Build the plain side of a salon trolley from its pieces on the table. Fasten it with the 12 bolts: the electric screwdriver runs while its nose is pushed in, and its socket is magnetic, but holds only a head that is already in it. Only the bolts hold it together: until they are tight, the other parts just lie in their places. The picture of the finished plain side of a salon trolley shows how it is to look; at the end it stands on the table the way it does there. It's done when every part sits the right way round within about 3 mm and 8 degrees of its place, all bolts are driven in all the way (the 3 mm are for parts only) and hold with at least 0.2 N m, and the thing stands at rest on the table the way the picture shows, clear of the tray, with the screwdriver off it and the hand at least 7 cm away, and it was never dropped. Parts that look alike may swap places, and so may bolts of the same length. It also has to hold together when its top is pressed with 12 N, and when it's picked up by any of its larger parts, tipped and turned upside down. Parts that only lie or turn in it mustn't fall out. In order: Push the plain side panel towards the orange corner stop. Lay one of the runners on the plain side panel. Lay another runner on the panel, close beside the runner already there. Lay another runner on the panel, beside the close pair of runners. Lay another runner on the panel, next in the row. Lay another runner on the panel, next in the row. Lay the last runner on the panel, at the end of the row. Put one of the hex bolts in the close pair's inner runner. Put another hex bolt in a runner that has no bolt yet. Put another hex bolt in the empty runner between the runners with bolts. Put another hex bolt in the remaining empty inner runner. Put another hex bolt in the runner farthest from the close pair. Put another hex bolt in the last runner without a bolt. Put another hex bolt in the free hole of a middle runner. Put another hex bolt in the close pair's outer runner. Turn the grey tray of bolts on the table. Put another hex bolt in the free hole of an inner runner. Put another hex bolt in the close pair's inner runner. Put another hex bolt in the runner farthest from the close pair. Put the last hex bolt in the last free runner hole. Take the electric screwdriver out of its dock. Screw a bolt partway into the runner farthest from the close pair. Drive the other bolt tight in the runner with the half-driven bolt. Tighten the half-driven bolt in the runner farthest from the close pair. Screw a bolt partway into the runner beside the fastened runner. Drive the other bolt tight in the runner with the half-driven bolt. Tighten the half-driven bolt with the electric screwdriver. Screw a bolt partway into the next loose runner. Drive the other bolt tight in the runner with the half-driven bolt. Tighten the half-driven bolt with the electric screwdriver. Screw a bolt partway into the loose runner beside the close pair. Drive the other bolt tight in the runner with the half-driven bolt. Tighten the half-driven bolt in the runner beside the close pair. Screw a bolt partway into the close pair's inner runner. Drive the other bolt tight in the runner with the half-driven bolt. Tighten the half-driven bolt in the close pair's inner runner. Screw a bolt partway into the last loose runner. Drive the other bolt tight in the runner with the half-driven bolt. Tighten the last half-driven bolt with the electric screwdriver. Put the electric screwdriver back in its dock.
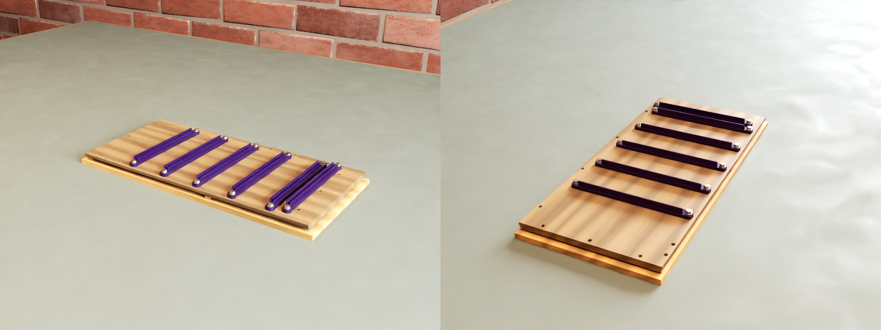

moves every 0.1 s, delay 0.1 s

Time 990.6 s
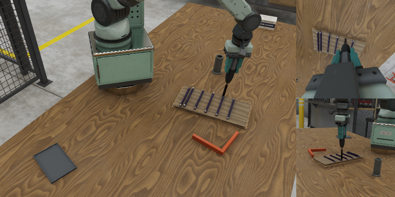C539 R584658486496600504600504500030e521552474

hold
hold
hold
hold
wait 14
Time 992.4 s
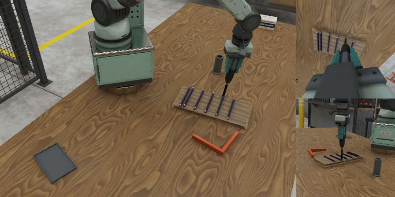C539 R584658486496600504600504500030e521552474

hold
hold
hold
hold
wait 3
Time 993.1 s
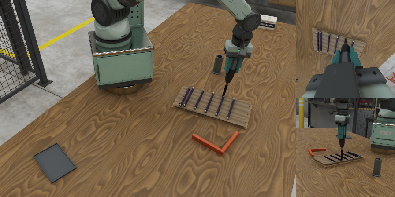C539 R584658486496600504600504500030e521552474

hold
hold
hold
hold
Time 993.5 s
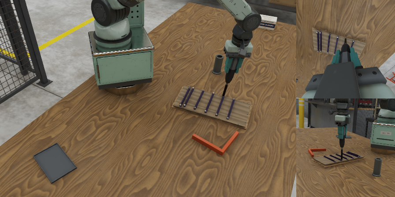C539 R584658486496600504600504500030e521552474

hold
hold
hold
hold
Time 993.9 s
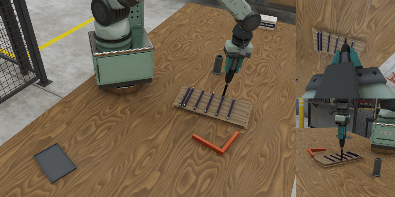C539 R584658486496600504600504500030e521552474

hold
hold
hold
hold
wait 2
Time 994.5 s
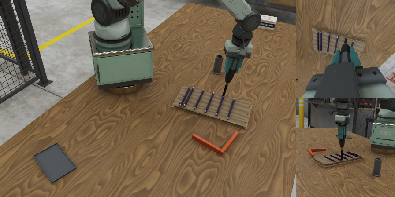C539 R584658486496600504600504500030e521552474

hold
hold
hold
hold
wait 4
